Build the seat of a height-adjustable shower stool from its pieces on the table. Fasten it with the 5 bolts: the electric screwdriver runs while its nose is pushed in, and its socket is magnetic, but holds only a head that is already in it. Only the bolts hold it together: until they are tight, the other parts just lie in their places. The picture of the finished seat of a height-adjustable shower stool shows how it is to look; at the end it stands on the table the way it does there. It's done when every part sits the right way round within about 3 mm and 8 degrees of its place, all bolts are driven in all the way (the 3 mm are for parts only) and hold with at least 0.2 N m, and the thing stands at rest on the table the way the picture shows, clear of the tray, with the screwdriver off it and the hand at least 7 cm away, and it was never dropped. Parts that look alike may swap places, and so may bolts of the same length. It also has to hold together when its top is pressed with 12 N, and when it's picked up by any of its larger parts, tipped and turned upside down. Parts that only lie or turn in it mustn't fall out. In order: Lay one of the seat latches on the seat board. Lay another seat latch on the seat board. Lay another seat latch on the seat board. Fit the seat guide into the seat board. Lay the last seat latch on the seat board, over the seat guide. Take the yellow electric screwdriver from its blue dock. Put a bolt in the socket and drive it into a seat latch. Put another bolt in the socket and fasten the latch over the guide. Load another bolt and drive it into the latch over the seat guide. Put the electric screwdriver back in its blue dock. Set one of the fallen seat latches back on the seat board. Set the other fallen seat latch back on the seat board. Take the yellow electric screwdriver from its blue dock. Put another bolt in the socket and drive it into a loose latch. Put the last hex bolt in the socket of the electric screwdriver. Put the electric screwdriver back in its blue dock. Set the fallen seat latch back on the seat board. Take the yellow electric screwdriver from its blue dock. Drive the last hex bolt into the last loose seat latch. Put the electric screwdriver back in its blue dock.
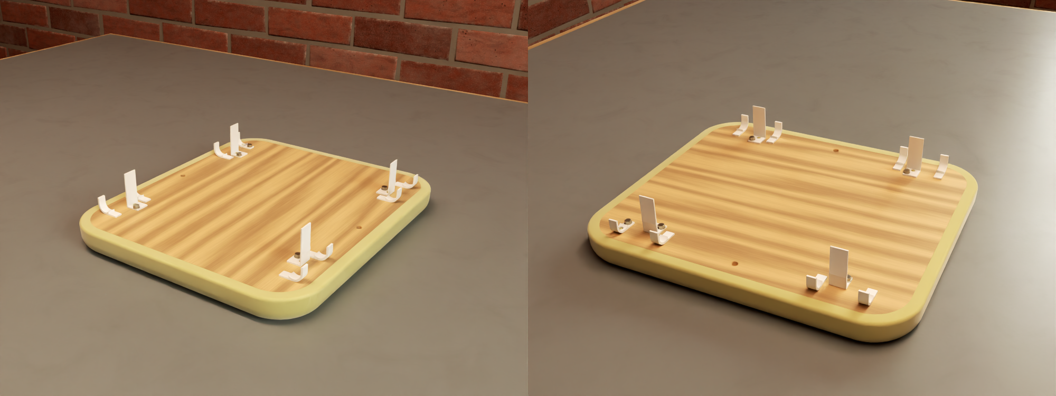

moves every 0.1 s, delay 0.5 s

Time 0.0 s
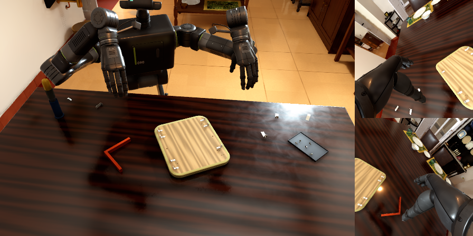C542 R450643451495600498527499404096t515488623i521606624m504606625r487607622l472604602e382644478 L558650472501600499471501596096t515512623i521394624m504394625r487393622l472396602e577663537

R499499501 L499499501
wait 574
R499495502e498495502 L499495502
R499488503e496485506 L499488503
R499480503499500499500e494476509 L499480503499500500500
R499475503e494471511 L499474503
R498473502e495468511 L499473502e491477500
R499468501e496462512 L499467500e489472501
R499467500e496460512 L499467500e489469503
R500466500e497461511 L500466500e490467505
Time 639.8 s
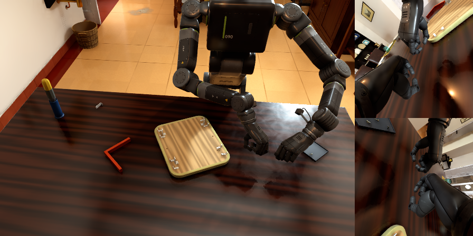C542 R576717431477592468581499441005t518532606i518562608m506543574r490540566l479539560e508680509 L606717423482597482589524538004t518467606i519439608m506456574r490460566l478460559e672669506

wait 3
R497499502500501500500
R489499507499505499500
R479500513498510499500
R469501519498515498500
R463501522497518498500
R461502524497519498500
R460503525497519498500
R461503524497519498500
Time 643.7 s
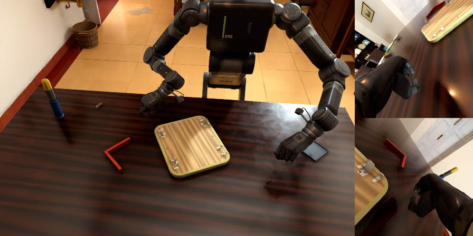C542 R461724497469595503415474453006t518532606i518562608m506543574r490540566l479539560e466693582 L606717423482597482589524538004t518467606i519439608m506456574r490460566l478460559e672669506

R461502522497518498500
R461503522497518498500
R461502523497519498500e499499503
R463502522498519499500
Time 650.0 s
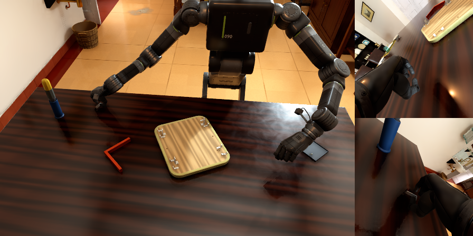C542 R394734529491599511418486556006t518532606i518562608m506543574r490540566l479539560e463690579 L605717423482597482589523538004t518467606i519439608m506456574r490460566l478460559e672668506

R501500501
R500501502e498498503
R500501502
hold
Rt500501500i500499500
Rt500505500i501495500
hold
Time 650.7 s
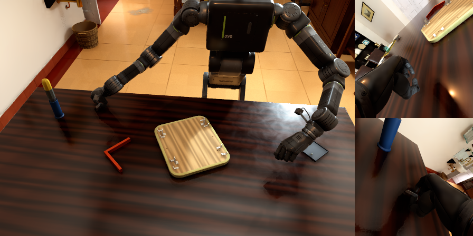C542 R394736529490599511418486556006t518532606i518562608m506543574r490540566l479539560e463690579 L605717423482597482589524538004t518467606i519439608m506456574r490460566l478460559e672668506

Ri501495500
Ri500495500
Rt500501500i500495500
Rt500501500i501495499
Rt500503500
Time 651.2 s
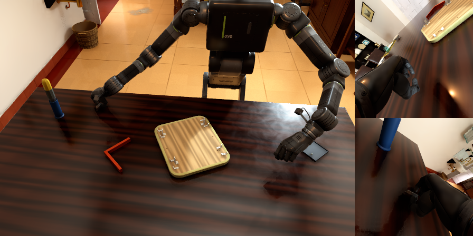C542 R394736529490599511418486556004t518533606i518561608m506543574r490540566l479539560e462690580 L605717423482597482589524538004t518467606i519439608m506456574r490460566l478460559e672669506

Rt500504500
Rt500501499
Rt500502497i500496497m500500498r500500498l500501498
Rt501505496i501494496m500500497r500500497l501500497
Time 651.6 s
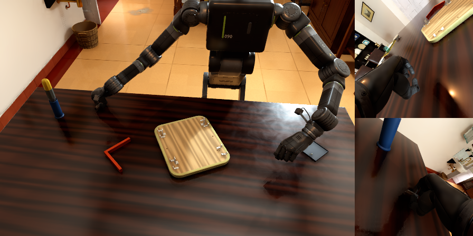C542 R394736529490599511418486556000t518537606i519554608m506543574r490540566l479539560e462690580 L605717423482597482589524538004t518467606i519439608m506456574r490460566l478460559e672668506

Rm500500497r500500497l501501497
Rm500500497r500500497l501501497
Rm500500497r500500497
Rm500500497r500500497l500500498
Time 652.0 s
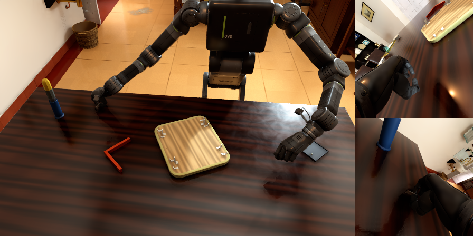C542 R394736529490599511418486556000t517539607i520552608m506543574r490540566l479539560e462690580 L605717423482597482589524538004t518467606i519439608m506456574r490460566l478460559e672668506

Rm500500497r500500497l500500498
R501495500m500500497l500500498
R500488500m500500497r500501498l500501498
R500482501m500500497l500501498
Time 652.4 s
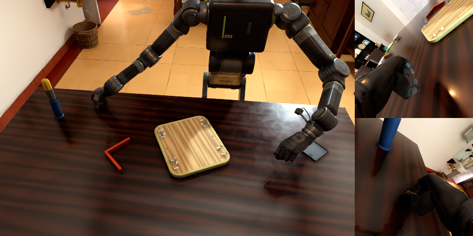C542 R394736529490599511418486556000t518539606i520551607m507543570r490540562l479540556e462690580 L605717423482597482589524538004t518467606i519439608m506456574r490460566l478460559e672669506

R501481501m500501498r499501498
R501485500m500501498r499501499l500501499
R501492500m500501499
Rr500502499
hold
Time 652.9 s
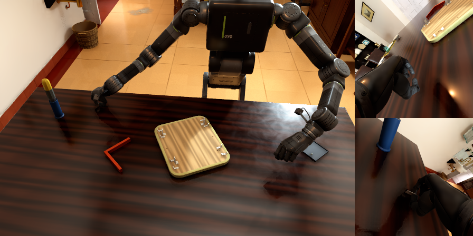C542 R394734529490599511418486556000t518539605i520551607m507544566r491540558l479540553e462689580 L605717423482597482589523538004t518467606i519439608m506456574r490460566l478460559e672669506

hold
hold
hold
hold
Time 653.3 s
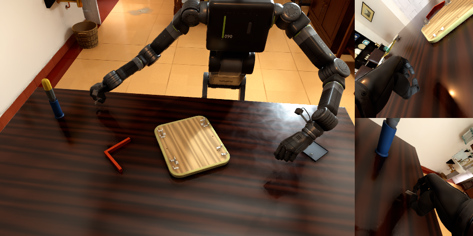C542 R394728529490599511418486556000t518539605i520551607m507545563r490541557l478542551e461688581 L605717423482597482589524538004t518467606i519439608m506456574r490460566l478460559e672668506

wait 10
Rt501506498i500495498
hold
hold
Ri501495497
hold
hold
hold
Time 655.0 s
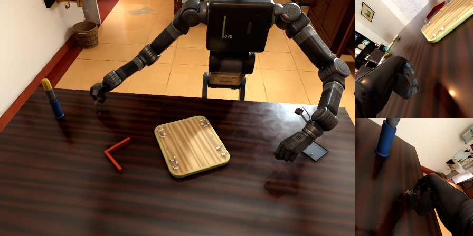C542 R394729529490599511418486556000t518539606i520551608m507545563r490543556l478542551e461688581 L605717423482597482589524538004t518467606i519439608m506456574r490460566l478460559e672669506

hold
hold
hold
hold
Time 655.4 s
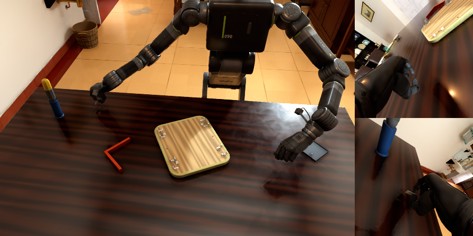C542 R394729529490599511418486556000t518539606i520551608m507545563r490543556l478542551e461688581 L605717423482597482589524538004t518467606i519439608m506456574r490460566l478460559e672669506

hold
Rt502505497
hold
hold
Rt501505497
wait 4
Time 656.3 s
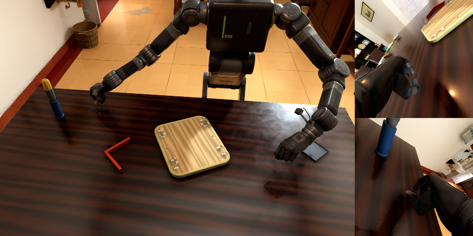C542 R394729529490599511418486556000t519539606i520551608m507545563r490543556l478542551e461688581 L605717423482597482589524538004t518467606i519439608m506456574r490460566l478460559e672669506

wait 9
R505498499499499500500 L499498502500502500500
R516496495497495497500 L495494508499506501500
R527494491496490494500 L490490514498511503500
R536493489495487492500e508504515 L486489518498515503500
R541493488494486491500 L484488520498518503500
R542493487493485490500 L484486521498518504500
R542492486493485490500 L484485522498518504500
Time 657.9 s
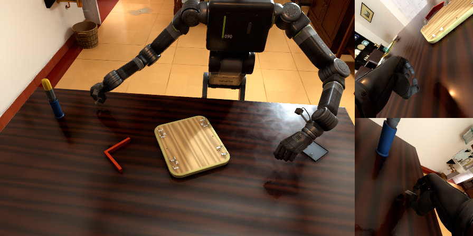C542 R395728529491599510417487555000t519539606i520551608m507545563r490543556l478542551e461689581 L605716424482597482590524536004t518467606i519439608m506456574r490460566l478460559e672668506

R542493486494485490500 L483486521498518503500
R542494486494485490500e508504507 L482487520498518503500
R541494486494485489500 L482487520498518504500
R541494485493485490500 L483487520498518504500
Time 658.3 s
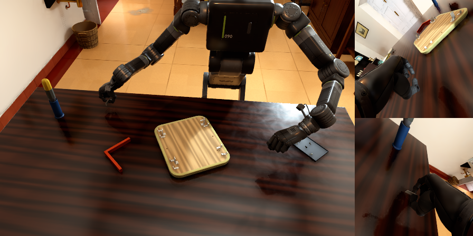C542 R411726523501600501408501539000t519539606i520551608m507545563r490543556l478542551e465691587 L598712432474595484595528515004t518467606i519439608m506456574r490460566l478460559e672669506

R542493485493485490500 L484487520498518503500
R543493485493485490500 L483487520498518503500i499500500
R541494485494485490500 L483487520498518503500
R542494484494485490500e506505498 L482486520498518504500
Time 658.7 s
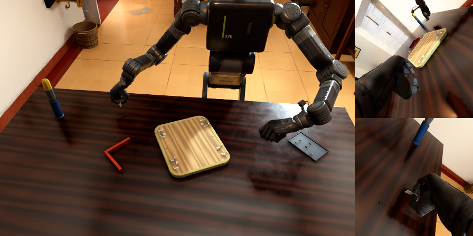C542 R430723517516598494403517517000t519539606i520551608m507545563r490543556l478542551e470693591 L590706441466593489594533488004t518467606i519439608m506456574r490460566l478460559e670670505

R543493485493485490500 L482486520498518504500e487496490
R544493486493485490500 L482486520498518503500
R542494485493485490500 L482485520498518503500
R542494484494485489500 L482487520498518503500t500501500i500499500
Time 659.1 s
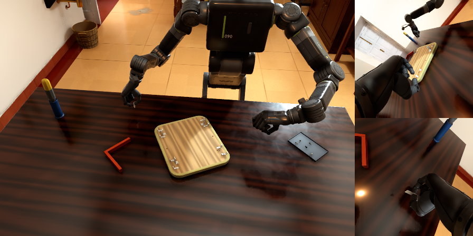C542 R448721511532594490405531493000t519539606i520551608m507545563r490543556l478542551e474696592 L583700449459591495586537464004t518467606i518439608m506456574r490460566l478460559e666670502

R542494485494485489500 L482487519498518504500
R542494485493485490500 L482489518498517503500
R542493485493485491500 L483495517499514503500
R543493485493485490500 L484501514499511502500
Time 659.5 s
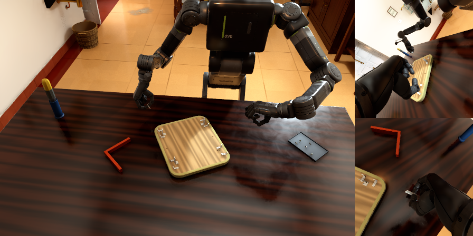C542 R467718504547588490414542470000t519539606i520551608m507545563r490543556l478542551e477698591 L575695458454589503571539441004t518467606i518439608m506456574r490460566l478460559e660669498

R543494485493485490500 L488509508
R542494484493485490500 L492511503
R542492483494485490500 L497508501
R541492483494485490500
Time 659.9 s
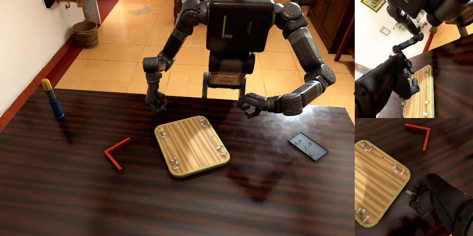C542 R485715498561579494431550448000t519539606i520551608m507545563r490543556l478542551e481701587 L567690466452587512552539424005t518468606i518438608m506456574r490460566l478460559e652668494

R543493483493485490500
R544494484493486491500i500494496
R544493485493486491500
R543493485494485490500
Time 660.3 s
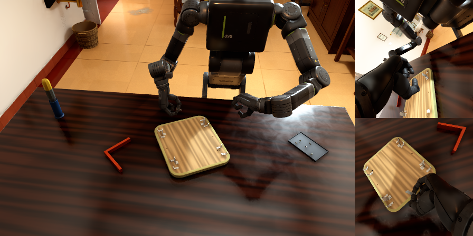C542 R504712492572569502452552430000t519539606i520551608m507545563r490543556l478542551e485704581 L562694469452587516546540421005t518468606i518438608m506456574r490460566l478460559e646670493

R543494484494485490500i501495497
R543496483493486490500
R544496483493486490500e510500476
R544495484493486491500
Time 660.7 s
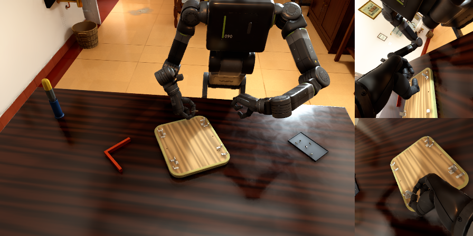C542 R522709485579559513476550417000t518539606i519551608m507545563r490543556l478542551e489706572 L562694469452586515546540421005t518468606i518438608m506456574r490460566l478460559e646670493

R542495485493486491500e504496473
R537494487494488492500e498493475
R527496490496491494500e493492480
R517496494497494496500e494494486
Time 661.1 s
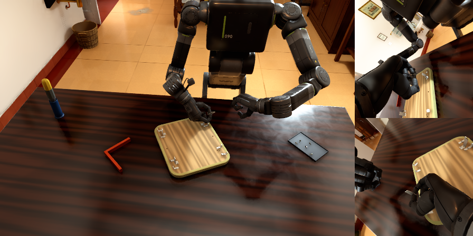C542 R541707479583549526502544410000t518539606i519551608m507545563r490543556l478542551e496707562 L562694469452586515546540421005t518468606i518438608m506456574r490460566l478460559e646670493

R507498498
hold
hold
hold
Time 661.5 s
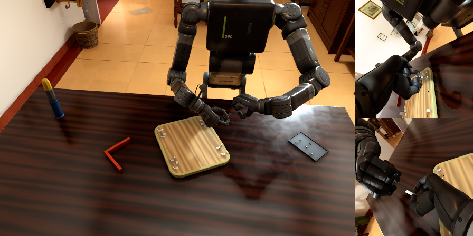C542 R558705473582542539525534409000t518539606i519551608m507545563r490543556l478542551e497705551 L562694469452586515546540421005t518468606i518438608m506456574r490460566l478460559e646670493

L500499501
hold
hold
hold
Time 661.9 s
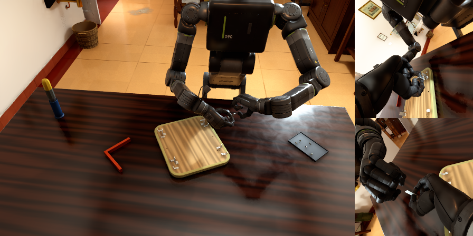C542 R561704472582541541529532410000t518539606i519551608m507545563r490543556l478542551e496704547 L562694469452586515546540421005t518468606i518438608m506456574r490460566l478460559e646670493

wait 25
Rt500505498
hold
hold
Rt501505497
Rt501506497i501494496
hold
hold
